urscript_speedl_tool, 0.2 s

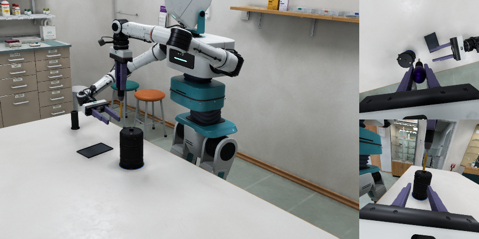R -296 646 1704, 69 18 -70, -71 0 -71, 54. L -243 458 1635, -1 100 -1, -57 0 82, 35. Base. Camera 805, 1 35 94, 100 -4 0

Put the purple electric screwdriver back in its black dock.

speedl(in_tool([0.000, 0.000, 0.000, 0.00, 0.00, 0.00]), a=5) # right
rq_move(147) # right
speedl(in_tool([-0.017, 0.105, 0.126, 0.00, 0.00, 0.00]), a=5) # left
rq_move(254) # left
set_base([0.000, 0.000, 0.00])
